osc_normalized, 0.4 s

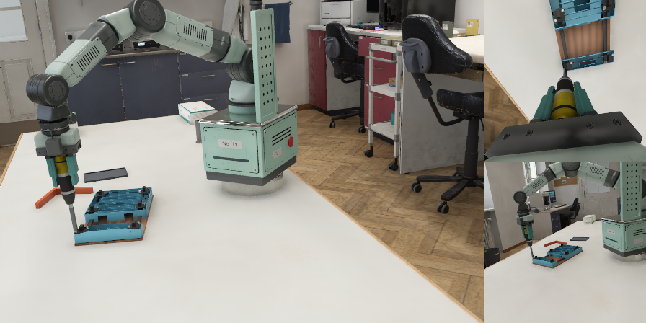R 215 547 938, 0 -4 -100, -84 -54 2, 34. Camera -783 1411 1347, 48 -83 -30, -87 -48 -6

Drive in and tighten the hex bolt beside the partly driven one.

[-0.001, -0.001, -0.003, 0.000, 0.000, 0.000, 0.99]
